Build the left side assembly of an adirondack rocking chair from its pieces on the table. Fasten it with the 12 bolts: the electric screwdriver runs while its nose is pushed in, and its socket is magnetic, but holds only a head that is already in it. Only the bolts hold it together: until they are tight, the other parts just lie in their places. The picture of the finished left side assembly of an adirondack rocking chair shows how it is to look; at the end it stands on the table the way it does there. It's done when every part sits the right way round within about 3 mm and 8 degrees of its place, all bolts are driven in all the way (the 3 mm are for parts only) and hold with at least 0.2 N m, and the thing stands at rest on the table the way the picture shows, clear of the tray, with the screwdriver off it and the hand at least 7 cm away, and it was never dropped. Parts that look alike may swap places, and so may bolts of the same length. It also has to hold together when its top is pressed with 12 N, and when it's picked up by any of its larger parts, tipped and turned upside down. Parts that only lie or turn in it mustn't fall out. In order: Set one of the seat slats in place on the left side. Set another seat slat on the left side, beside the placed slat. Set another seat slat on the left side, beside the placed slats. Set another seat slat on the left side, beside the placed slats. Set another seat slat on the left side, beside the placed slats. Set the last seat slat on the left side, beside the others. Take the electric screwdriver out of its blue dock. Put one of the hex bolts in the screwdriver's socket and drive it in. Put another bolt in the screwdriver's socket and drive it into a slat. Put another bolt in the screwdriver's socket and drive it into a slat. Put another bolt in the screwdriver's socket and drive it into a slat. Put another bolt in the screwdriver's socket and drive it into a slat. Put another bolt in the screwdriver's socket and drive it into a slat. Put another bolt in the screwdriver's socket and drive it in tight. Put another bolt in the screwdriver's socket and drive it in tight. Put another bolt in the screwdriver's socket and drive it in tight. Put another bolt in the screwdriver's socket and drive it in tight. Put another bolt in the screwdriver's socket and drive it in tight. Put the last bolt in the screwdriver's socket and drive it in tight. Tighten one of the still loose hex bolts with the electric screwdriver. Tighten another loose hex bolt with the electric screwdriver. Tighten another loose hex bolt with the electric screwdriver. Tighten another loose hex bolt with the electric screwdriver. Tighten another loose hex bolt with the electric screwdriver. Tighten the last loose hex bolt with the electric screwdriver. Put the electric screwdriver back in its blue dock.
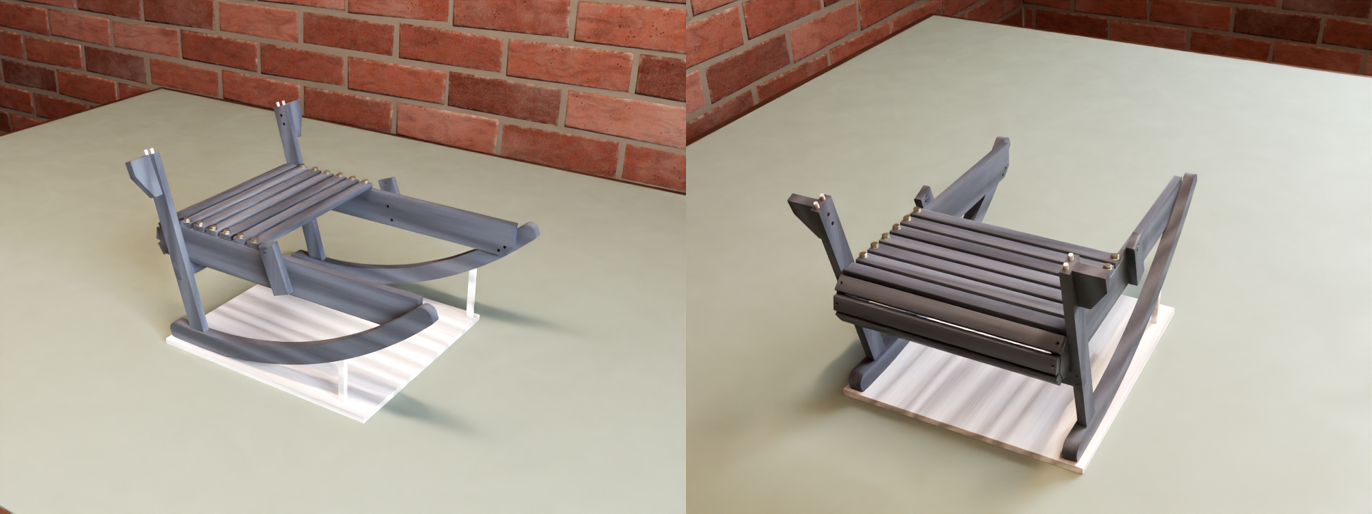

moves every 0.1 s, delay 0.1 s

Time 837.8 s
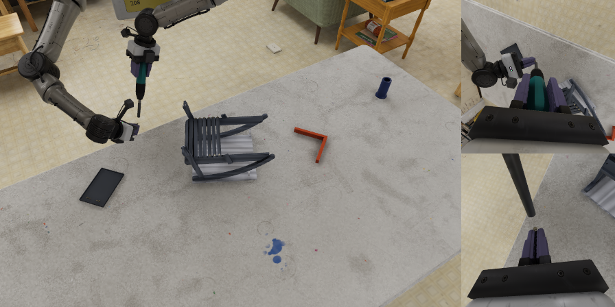C550 R411739481537568563586501449002e335689505 L420694502469593478575538554030e510624527

L496506495500498501500
L497507495500498501500
L497507495
L498506497500499500500
L499504498
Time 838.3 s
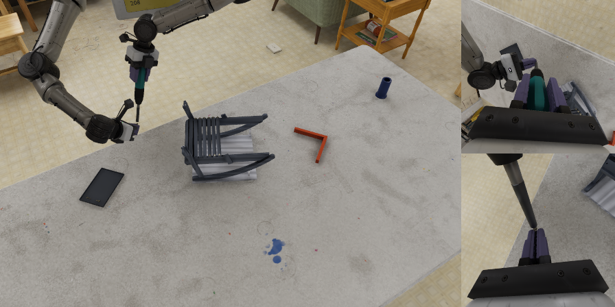C550 R411739481537568563586501449002e335689505 L418698500469592478573539556030e508627525

hold
R500499500 L501500499
hold
hold
hold
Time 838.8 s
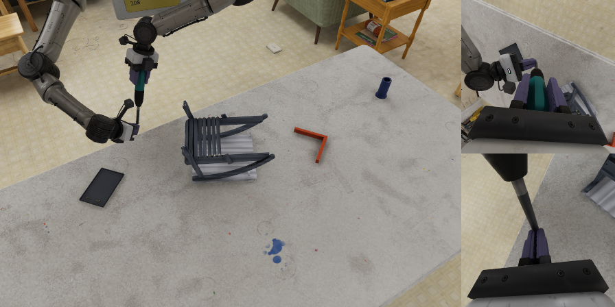C550 R411739481537568563586500449002e335688505 L418699499469592478573539556030e508628525

L500499500
hold
hold
hold
L500499499
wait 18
R500501500500500500514
hold
hold
hold
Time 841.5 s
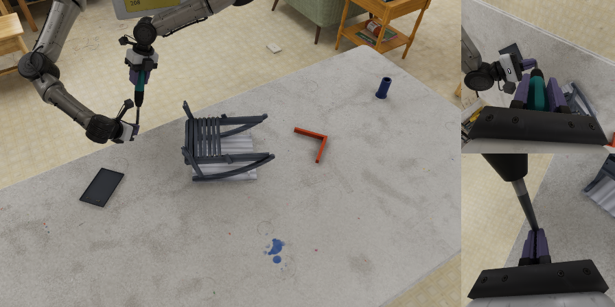C550 R411739481537568563586500449002e335689505 L418699499469592478573538557030e508628525

hold
hold
hold
hold
hold
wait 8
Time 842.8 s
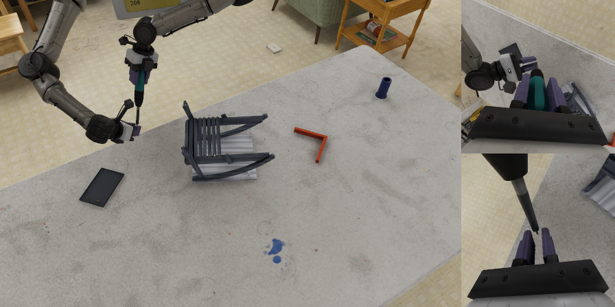C550 R411739481537568563586501449016e335689505 L418699499469592478573538557030e508628525

hold
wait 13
R500499499 L500498500
R499498497 L501497501
R496495494499500500500 L502494501
R493491490497500501500 L504492501500499500500
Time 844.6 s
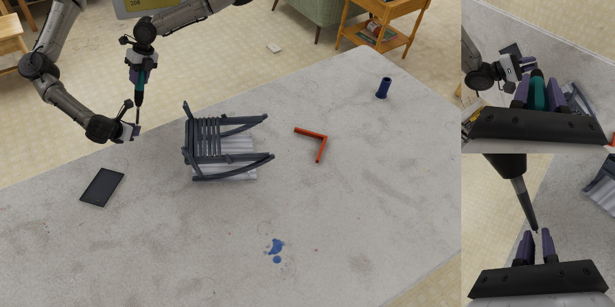C550 R410738480537568563586500449016e335688505 L418698500469592478573538557030e508627526

R488483485495500503500 L507490499499496500500
R484475482492500505500 L511488495499493499500
R482470482490500506500 L515487489500490498500e505486505
R481466483488500507500 L519488484501487497500
R480463483488500507500 L525490478502484497500
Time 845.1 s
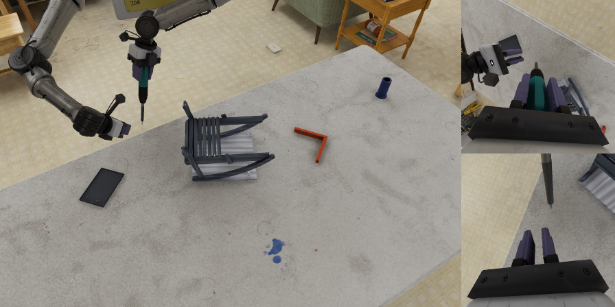C550 R402726472531579553586500449016e328677503 L424692496474593474566537565030e511621528

R478462483488500507500 L529491472503482497500
R479463484490500506500 L532490467504482498500
R483468487492500505500 L533489463506482499500
R488477492494500504500 L534489461507482499500
R493486495 L534489460508484500500
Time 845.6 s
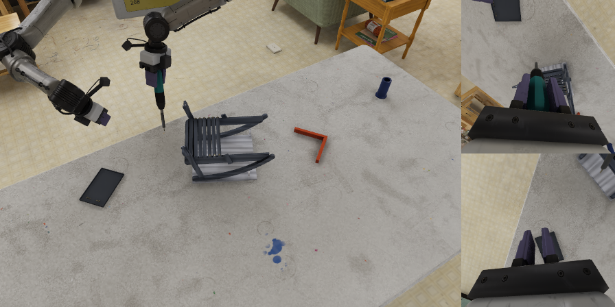C550 R392707464522591536586500448016e322666502 L441688479486596477542527587030e515622530

R496493498499500501500 L534489461508485501500e499505499
R498497499e498495500 L535489462508486502500
L534490465508488503500
L531492467508489503500
L529497469508490503500
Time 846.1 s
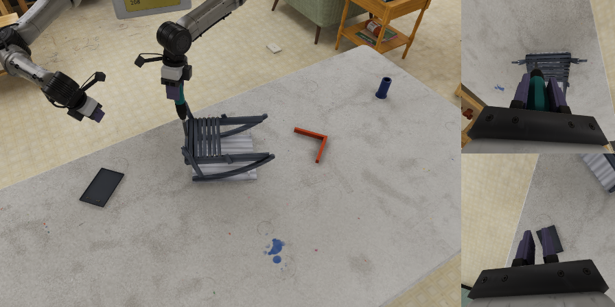C550 R390704463520592534586500448016e321664502 L459682459487599491517511598030e514626528

L528501471507491503500
L524505476506493502500
L517508484504495502500
L510510491502497501500
L505510496501498500500
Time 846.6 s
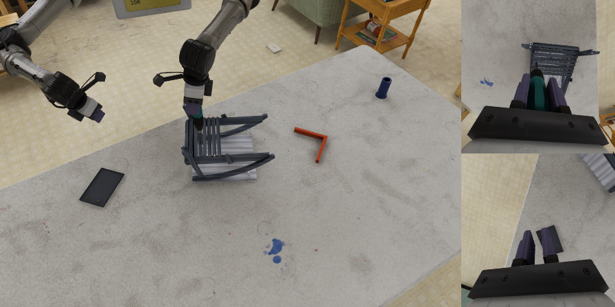C550 R390704463520592534586500448016e321664502 L472685447482598500503500600030e507635524

L502507498
L501502499
hold
hold
hold
hold
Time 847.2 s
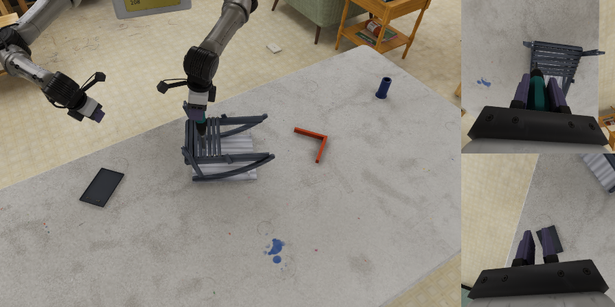C550 R390704463520592534586500448016e321664502 L473688446482598501502499600030e507636523

hold
hold
hold
hold
hold
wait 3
